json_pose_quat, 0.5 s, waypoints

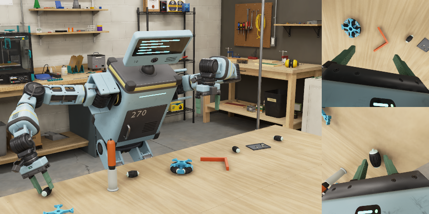R 333 -664 30, 31 28 -91, -67 -61 -42, 46. L 489 96 279, 0 0 -100, 0 100 0, 110. Base. Camera 1825 -1174 707, -78 58 -22, 60 80 -1
{"right": {"position": [0.333, -0.664, 0.030], "rotation": [0.197, -0.894, 0.392, -0.089], "gripper": 0.046}, "left": {"position": [0.489, 0.096, 0.279], "rotation": [0.002, 0.000, -1.000, 0.000], "gripper": 0.110}, "base": [0.000, 0.000, 0.000]}

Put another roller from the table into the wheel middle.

{"right": {"position": [0.335, -0.663, 0.025], "rotation": [0.196, -0.895, 0.391, -0.089], "gripper": 0.022}, "left": {"position": [0.489, 0.097, 0.279]}}
